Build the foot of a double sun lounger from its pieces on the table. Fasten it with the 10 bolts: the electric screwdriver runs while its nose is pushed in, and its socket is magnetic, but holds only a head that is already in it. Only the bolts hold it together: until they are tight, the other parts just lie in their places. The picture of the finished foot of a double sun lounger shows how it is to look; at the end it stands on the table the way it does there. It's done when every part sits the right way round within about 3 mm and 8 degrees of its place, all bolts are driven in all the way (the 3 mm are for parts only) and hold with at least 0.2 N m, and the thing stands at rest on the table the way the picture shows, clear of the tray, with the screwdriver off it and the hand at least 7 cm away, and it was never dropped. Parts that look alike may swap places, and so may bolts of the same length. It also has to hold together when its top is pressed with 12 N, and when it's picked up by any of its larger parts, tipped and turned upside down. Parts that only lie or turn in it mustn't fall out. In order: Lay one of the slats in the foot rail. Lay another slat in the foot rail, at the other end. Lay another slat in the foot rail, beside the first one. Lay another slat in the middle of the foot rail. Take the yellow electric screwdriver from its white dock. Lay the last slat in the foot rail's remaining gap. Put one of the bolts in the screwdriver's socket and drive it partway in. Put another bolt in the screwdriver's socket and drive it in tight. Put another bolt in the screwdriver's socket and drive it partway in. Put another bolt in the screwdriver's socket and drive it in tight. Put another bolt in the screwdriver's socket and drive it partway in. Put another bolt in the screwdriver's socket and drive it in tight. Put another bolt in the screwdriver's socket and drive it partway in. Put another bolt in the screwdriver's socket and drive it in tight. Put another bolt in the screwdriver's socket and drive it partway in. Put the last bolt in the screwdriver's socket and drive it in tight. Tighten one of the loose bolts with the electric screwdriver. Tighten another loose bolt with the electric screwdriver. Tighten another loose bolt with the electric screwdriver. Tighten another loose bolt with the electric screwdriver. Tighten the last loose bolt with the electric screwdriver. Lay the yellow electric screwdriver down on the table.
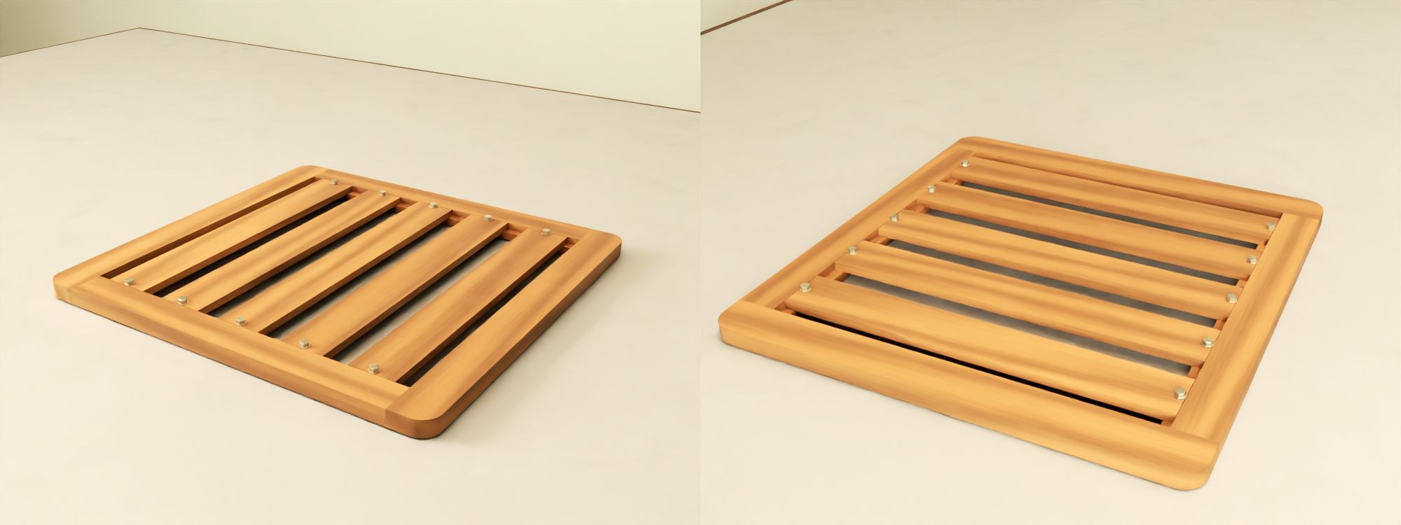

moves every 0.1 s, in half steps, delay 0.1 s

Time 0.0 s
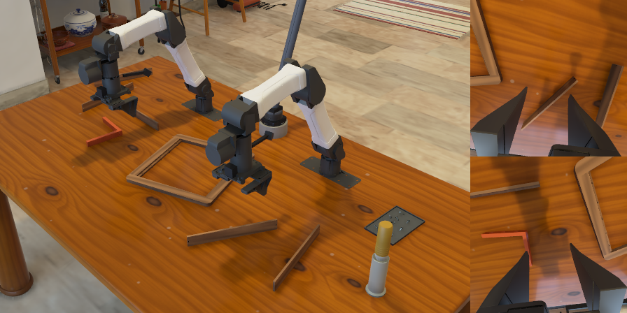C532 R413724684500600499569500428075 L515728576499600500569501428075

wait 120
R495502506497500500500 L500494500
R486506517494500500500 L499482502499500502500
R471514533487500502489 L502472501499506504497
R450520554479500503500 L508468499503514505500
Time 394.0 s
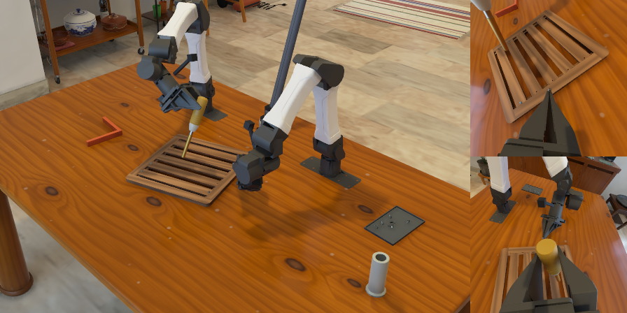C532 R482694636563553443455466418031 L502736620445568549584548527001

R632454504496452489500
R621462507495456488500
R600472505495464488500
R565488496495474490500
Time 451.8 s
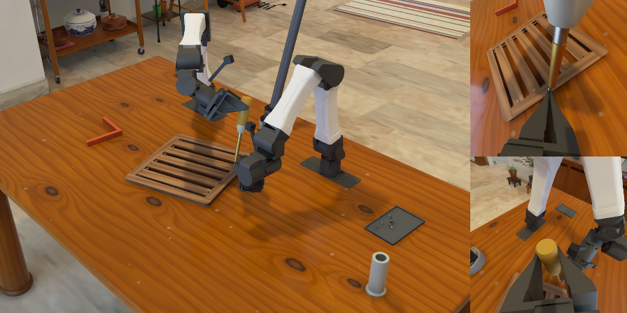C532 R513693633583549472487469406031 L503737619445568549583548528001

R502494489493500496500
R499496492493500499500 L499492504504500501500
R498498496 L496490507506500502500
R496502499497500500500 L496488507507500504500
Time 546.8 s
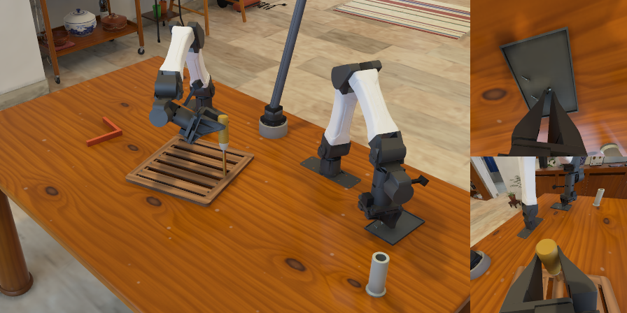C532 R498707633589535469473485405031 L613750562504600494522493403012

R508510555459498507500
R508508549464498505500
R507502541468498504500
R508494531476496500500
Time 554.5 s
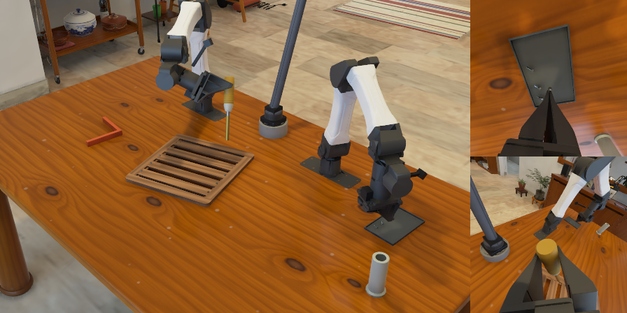C532 R502690663589536472491455411031 L608743562500600493528493404001

L394514497497466524500
L380520504502462528500
L369516510505460528500
L365512518509460529500
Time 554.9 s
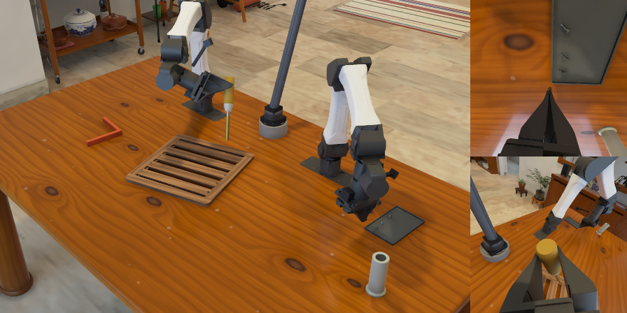C532 R502690663589536472491455411031 L586746562485599492550500414001

L367512525512462529500
L369508532516464527500
L372502537519464527500
L376498545523464525500
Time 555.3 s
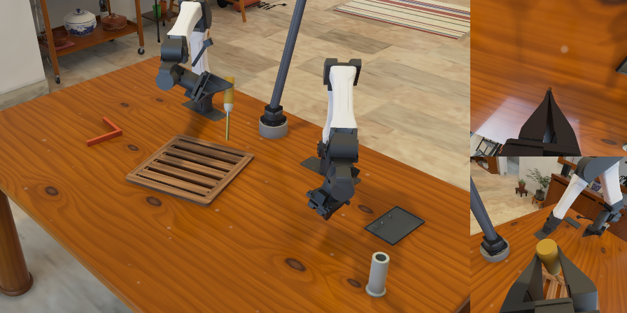C532 R502690663589536472491455411031 L562747568470595496568519429001

L382498551527466524500
L385498559531466522500
L388498564534468519500
L389496570538468517500
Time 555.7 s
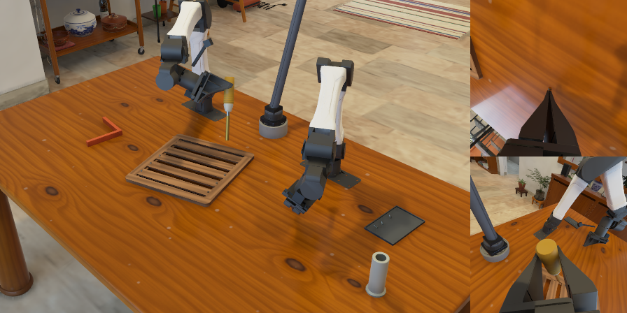C532 R502690663589536472491455411031 L540747579456590506577541451001

L389492576541470514500
L394486582546470511500
L402480587549472508500
L411474593553472503500
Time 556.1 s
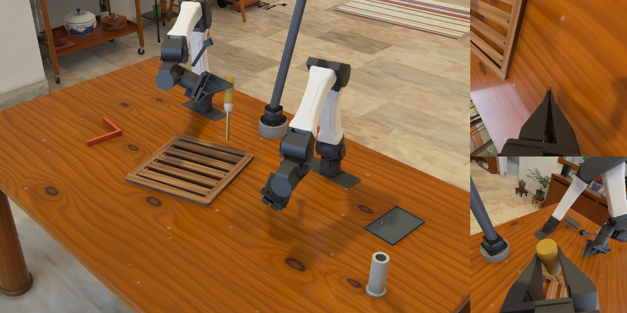C532 R502690663589536472491455411031 L520745594447582521580556481001

L419472596555474500500
L426472597558476495500
L434472594558478492500
L449478577548484491500
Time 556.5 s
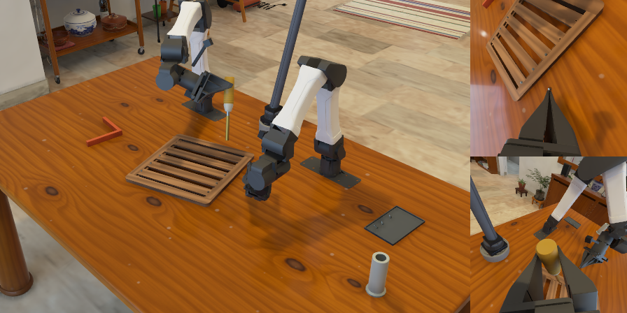C532 R502690663589536472491455411031 L507740609444574538582556511001

L466484558536488492500
L481490534521494494500
hold
L498498506
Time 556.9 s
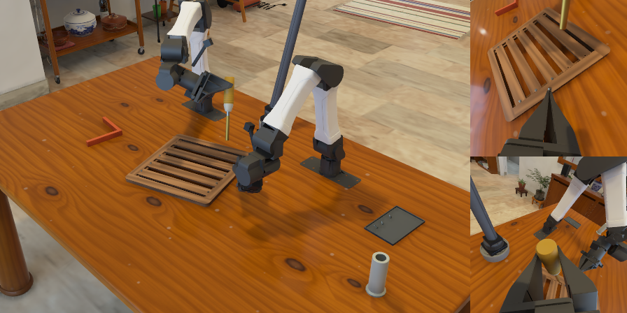C532 R502690663589536472491455411031 L501737619445568549583548527001

hold
L499500502
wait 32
R501488498
R508488485500500497500
R513486466503500500500
R524482436507502504500
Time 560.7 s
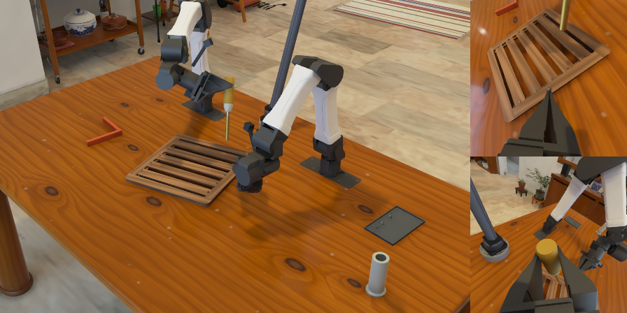C532 R503690661589537473491455411031 L501737619445568549583548527001

R535478411512504505500
R543480399512506505500
R547486400510508504500
R538496417506508502500
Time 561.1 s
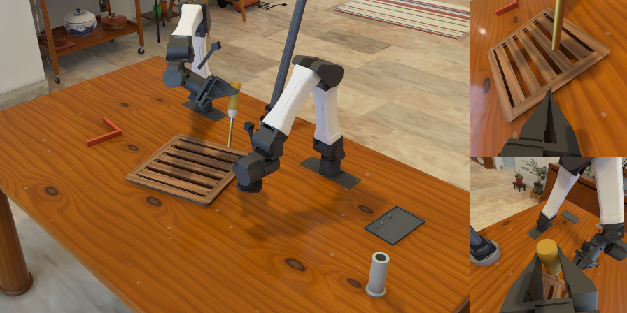C532 R507688647585544473491462408031 L501737619445568549583548527001

R525506437503506500500
R513512461
R506510478
R502502489
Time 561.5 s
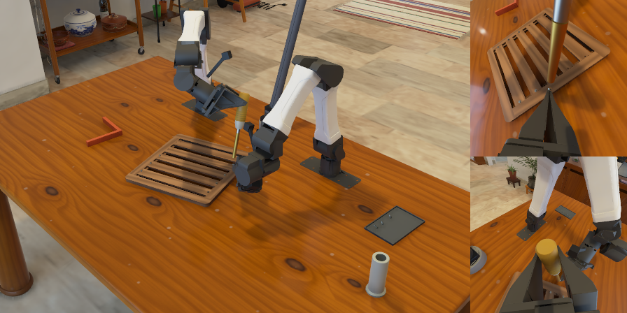C532 R512691635583548471487466407031 L501737619445568549583548527001

hold
hold
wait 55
R501492496
R501496493
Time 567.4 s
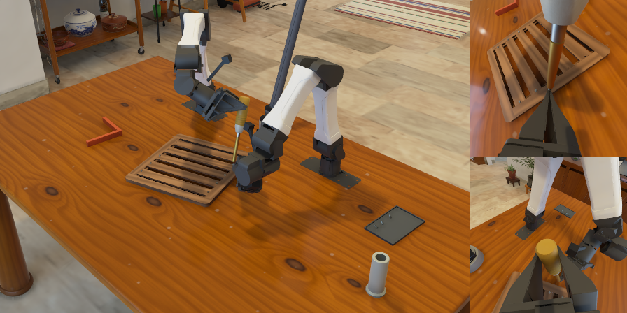C532 R512693634583548471487466407031 L501737619445568549583548527001

R502498491 L499498502
R502496489 L502496501502500501500
R501496490494500498500 L505492504504500501500
R501496493 L503490508506502502500
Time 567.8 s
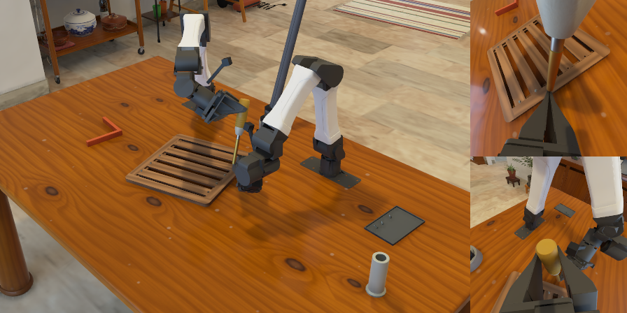C532 R512694632583548471487467407031 L502737619445568549583548527001

R498500496494502500500 L502488510507502504500
R497504500496502502500 L502486510
R496506502500502503500 L501484511510500504500
R495510503503502503500 L501482511
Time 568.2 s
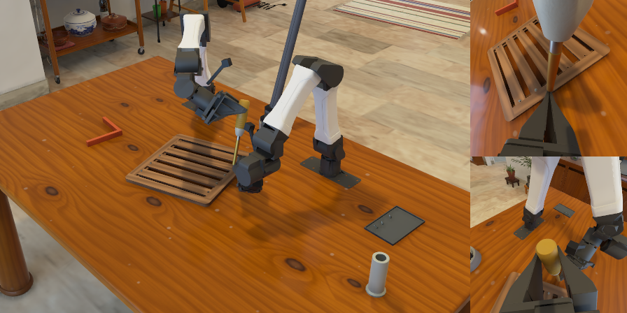C532 R512695632583548470486466407031 L502737619445568549583548527001

R490516521492496501500
R484524542476490500500 L499482513
R481532558463484503500 L499482513
R479538561458484503500 L501482514512502505500
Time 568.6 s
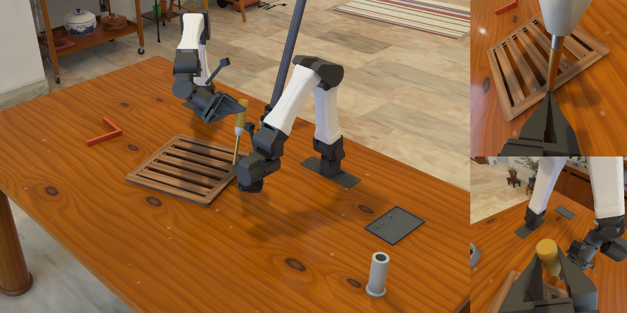C532 R511696638585543470491456411031 L502737619445568549583548527001

R478540555458484503500
R481538550458486503500 L501484514
R487528531470492503500 L501484514
R492516512 L501484514511500502500
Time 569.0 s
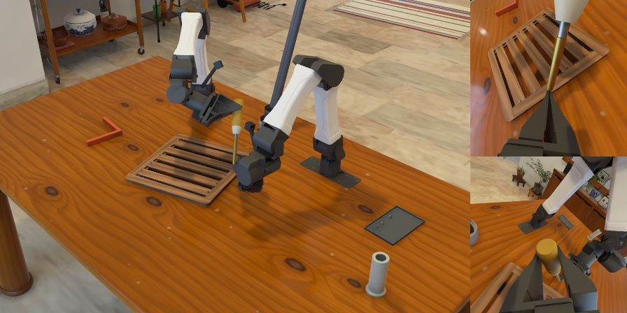C532 R508703648589535469500433426031 L502737620445567549583548527001

R496506499495500503500
hold
hold
L502486513
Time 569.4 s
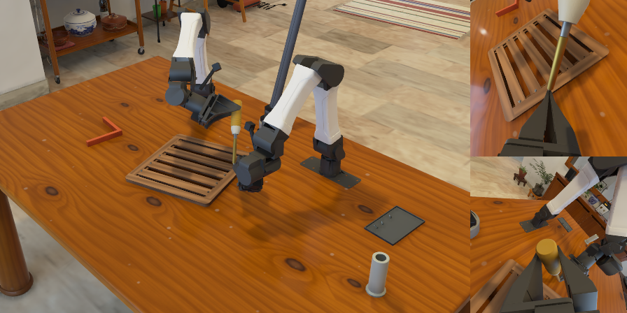C532 R507703650589534469501430428031 L502737620445567549583548527001

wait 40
R497504495
R494508489495504506500 L503480518516502503500
R492514482492506509500 L505472525520502504500
R490524475491510516500 L507460535529504507500
R487530470490512521500 L510450543536504507500
R487530470 L510450543
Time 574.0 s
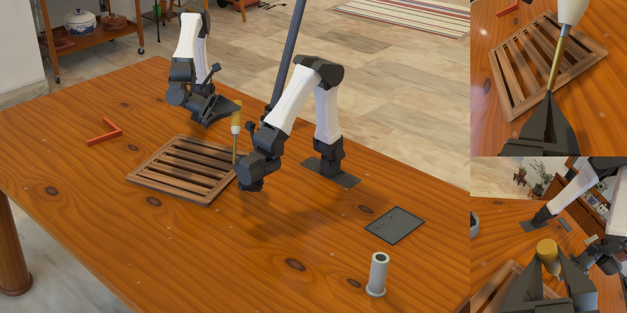C532 R507704649589534469501430428031 L502736620445566551583548528001

R487526473493510518500 L508458536
R492514482495508512500 L506474524521502503500
R497504492495504506500 L505486512510502501500
R498500496496502502500 L503492508504500501500
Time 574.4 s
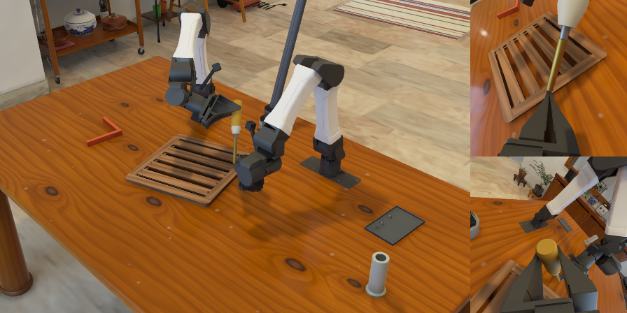C532 R507704650589533469501430428031 L502736620445566550583548528001

R498498496496500499500 L502496504503500500500
R498496496 L502496504503500500500
hold
hold
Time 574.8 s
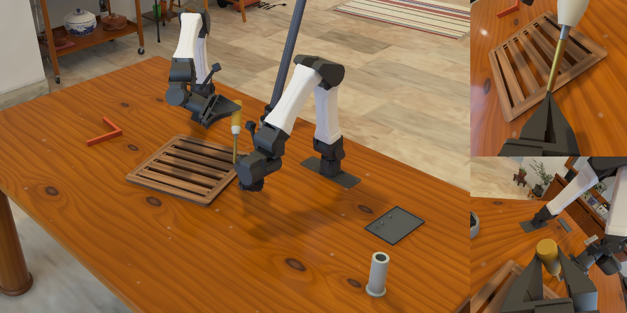C532 R507703650589533469501430429031 L502736620444567550583548528000

hold
hold
hold
hold
hold
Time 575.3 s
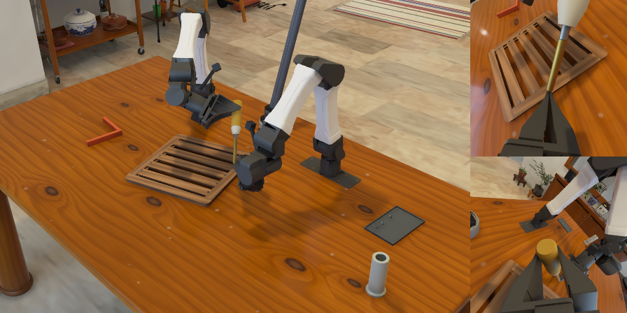C532 R507703650589533469501430429031 L502736620444567550583548528001

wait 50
L502496504
hold
L503496503503502500514
L503496503503502500512
hold
L500496503
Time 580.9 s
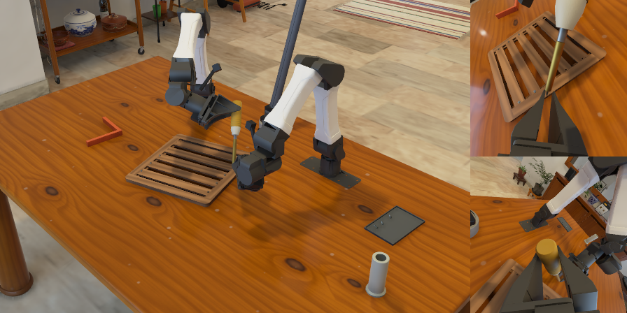C532 R507704649589534469501430429031 L503736620445567550583548528013

hold
R500490503497498497500 L503494497
R501488508498498496500 L506492490500500500500
R498480514502496494500 L517484475496500499500
R496472517504496493500 L528478458494498498500
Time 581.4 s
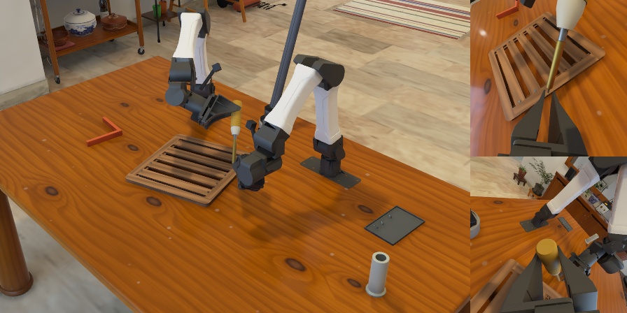C532 R507704650589534469501431427031 L504735618445567549583548527013

R480460514514502493500 L541480438488494495500
R460452510525514495500 L549486423481492494500
R432454515531532498500 L555502407474488490500
R410460525528552501500 L560516398471486488500
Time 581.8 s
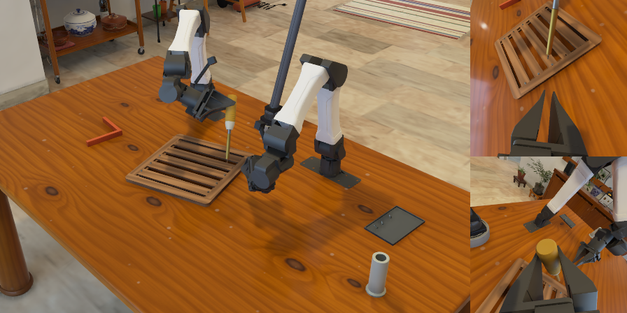C532 R500698653585540466493444417031 L512732604445574539584548526013

R398472535523566501500 L567524396473484485500
R394482543520574499500 L574526400475486483500
R395496547517578496500 L582524407475486480500
R400506548512578495500 L588520412476486479500
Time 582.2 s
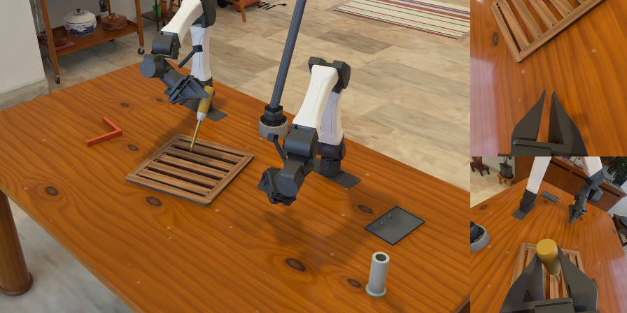C532 R480697660562549439455458421031 L525737585450585520586544526013

R415518543507568495500 L597518420479486479500
R434524536501554496500 L603518428483488477500
R459528523498532496500 L609514439484488476500
R478528510496516499500 L613510447485488474500
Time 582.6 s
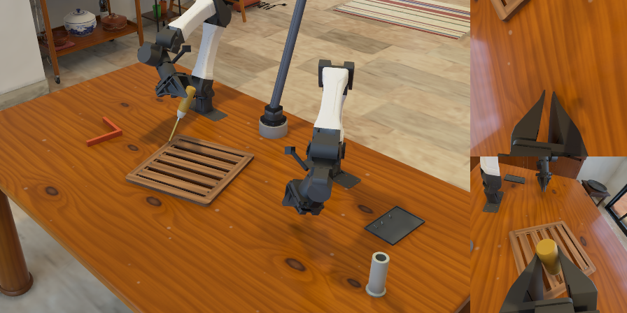C532 R466703668537553423428464441031 L544740571462592504589535529013

R490520502 L618510457488488474500
R497510497 L622510463491488474500
R501502496 L625510469494490473500
R501496496493498499500 L626510474495490475500
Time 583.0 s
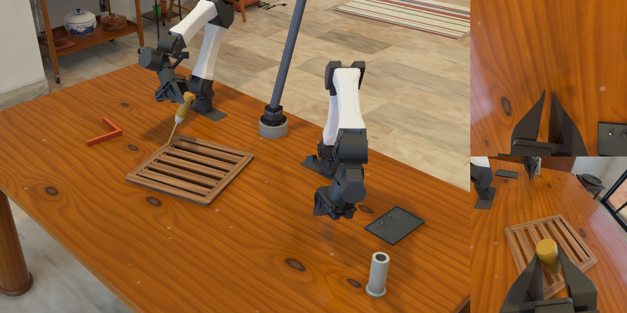C532 R465708668534553423426464443031 L566742563478597495591523534013

R501492496 L627506486498490475500
L630502494500490473500
L628498505501490474500
L622500516504490477500
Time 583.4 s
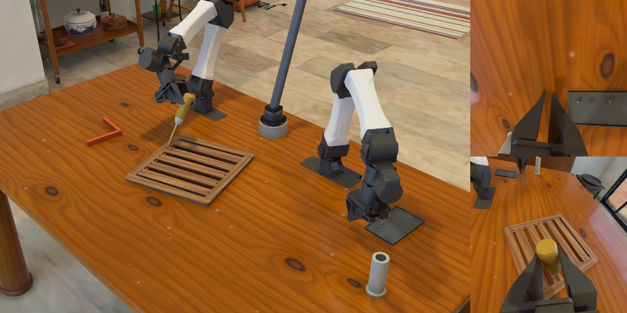C532 R465708668534553422426464443031 L590742560495600492592508539013

L598510519504492483500
L568526514503494487500
L537532509
L514528505
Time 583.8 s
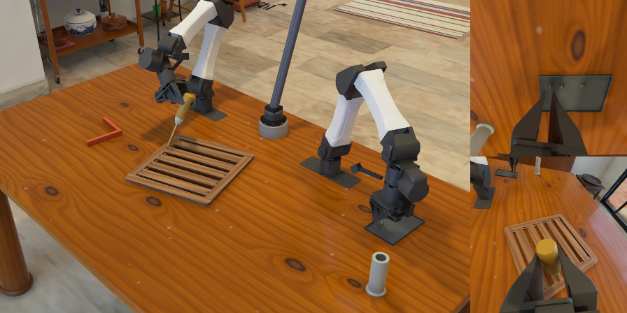C532 R465708668534553422426464443031 L604745562504600493590499543013

L503518503
L502510501
hold
hold
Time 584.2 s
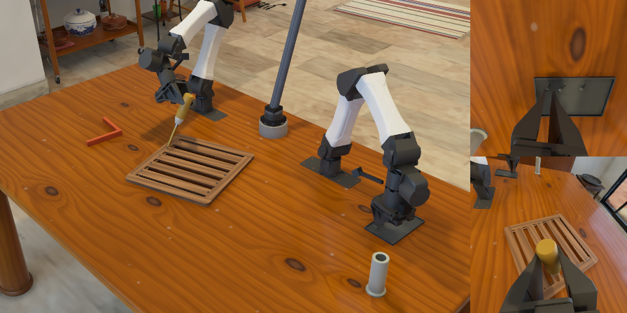C532 R465708668534553422426464443031 L604748563504600494590499544013

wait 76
R503488497 L502502501
R508490499495496496500 L498504506
R513490498497496495500 L493508508
R515490498498496493500 L493512508
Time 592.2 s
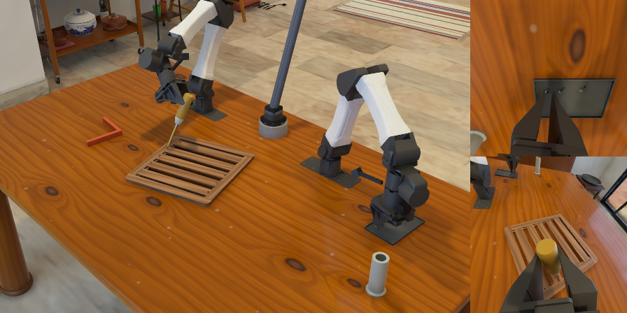C532 R466708668535553423426464443031 L604748564504600494590499544013

R514492499500496494500 L496514505
R510492501498496496500 L499516502
R500490500499496489500 L500514500
R483486498503496479500 L501510498
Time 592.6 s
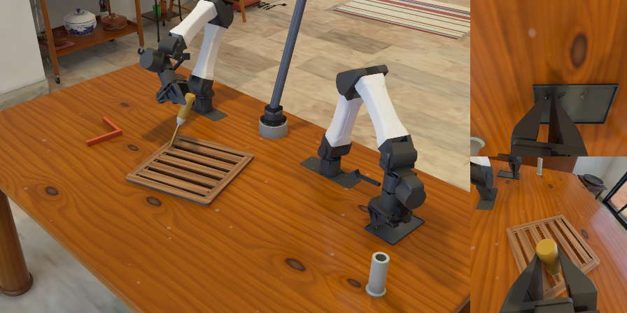C532 R467708668537553423426466441031 L603751565504600494590499543013

R469480496505494470500 L500506500501500498487
R457478494505496467500
R453478493503498466500 L500504500
R451480492502498467500 L501504498
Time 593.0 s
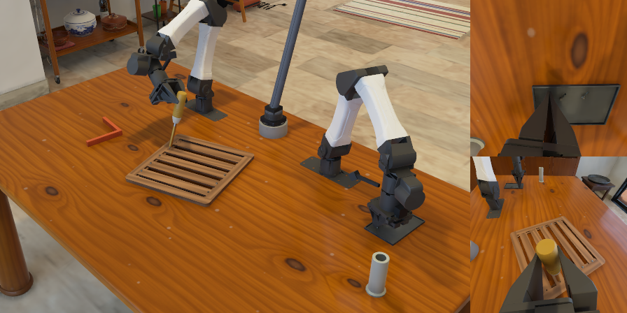C532 R460706667546549426423480439031 L603751565505600494590498543001

R455482500495498469500
R463486515483498474500
R473488522476498482500
R485494514
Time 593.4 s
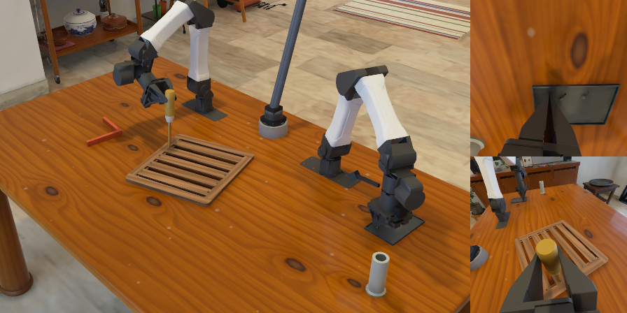C532 R452705669554538425422491439031 L603752565504600494590498543001

R493498505
R499506502497500500500
R503510503502500501500
R505512507507500501500
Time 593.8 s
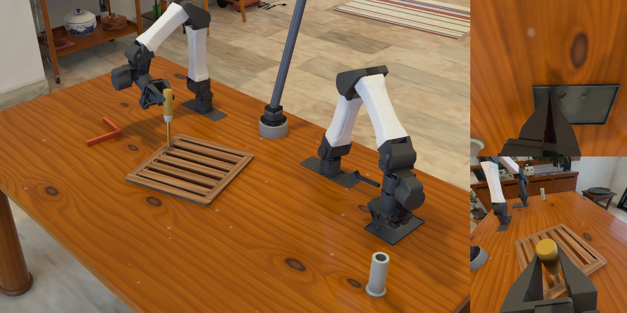C532 R451705670555534424422490439031 L603752565505600494590498543001

R502512504511502499500
R500514494518502495500
R492516485524502491500
R488514477526500491500
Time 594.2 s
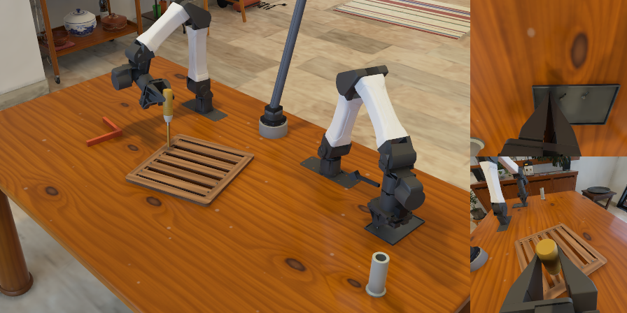C532 R451705669555535424421492439031 L603752565505600494590498543001

R489514480524500494500
R494516489518500497500
R497516497
hold
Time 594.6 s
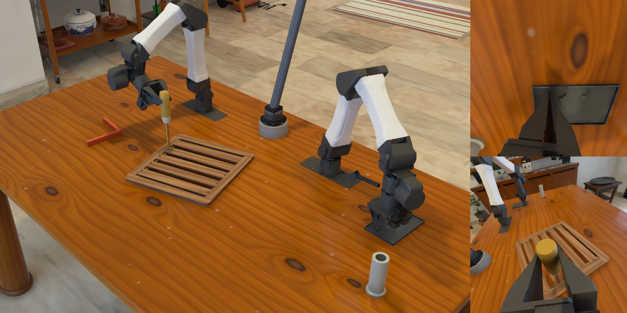C532 R449705666557538427421500439031 L603752565505600494590498543001

hold
hold
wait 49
R502514501
R502510501507500501500 L498498499499498502500
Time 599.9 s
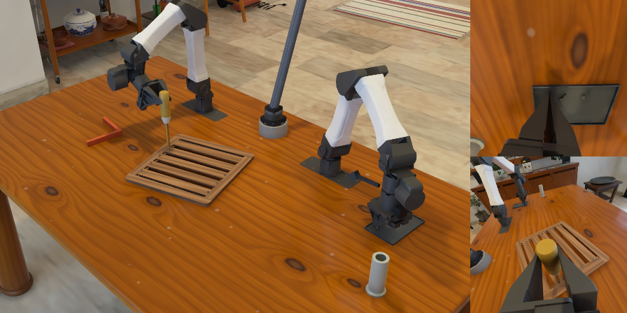C532 R449705666557538427421500438031 L603752565505600494590498543001

R502502501503498500500 L498490499499494502500
R503494503498498499500 L496488499499478502500
R504486501496498499500 L492486501497460503500
R511484502495498503500 L490490499496438505500
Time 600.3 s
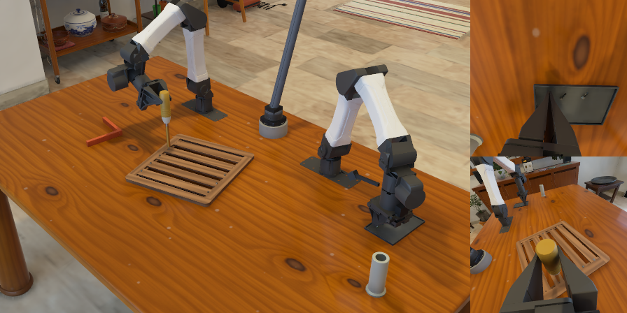C532 R449704666558538427422500438031 L603750565504600494586499550001

R519486503495498509500 L490494496496422505500
R531490504495496514500 L491498495495412506500
R541496504496496520500 L495498493495410506500
R549500505495498524500 L499498492495410506500
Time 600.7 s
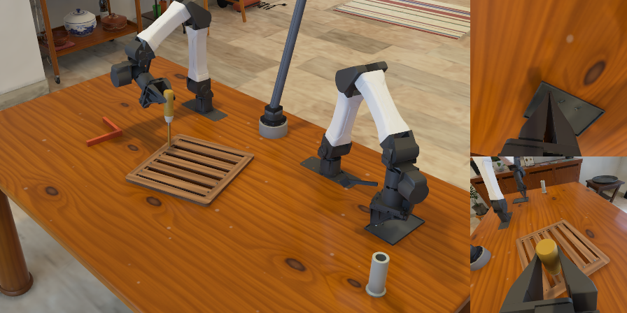C532 R454704667555544429424492436031 L601749564504600494545504589001

R550502507493500529500 L503496487496410505500
R547500504489504530500 L509496487495410506500
R541500501485506532500 L512496486495412506500
R533496499483506528500 L512500489496428505500
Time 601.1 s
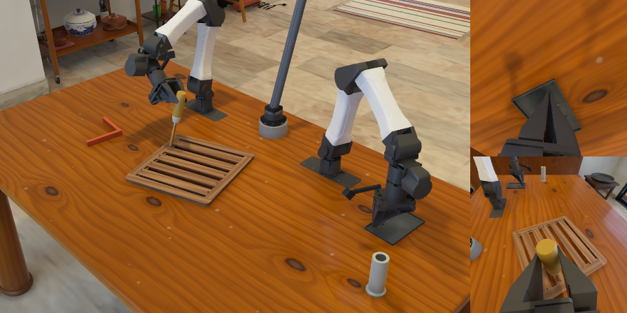C532 R462706668545551427425477438031 L602749562505600494496507600001

R524494500484506521500 L511506491497446503500
R514496499488504514500 L508512494499468502500
R507498498 L504514495
R503496497
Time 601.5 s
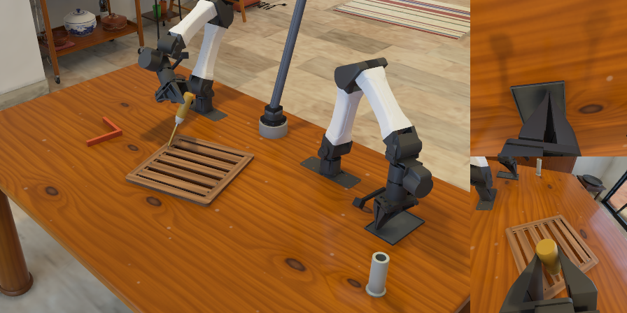C532 R466708668535553423426465442031 L604750561505600494465507593001

R501494496 L500508500500498500515
L500504500500498500511
hold
hold
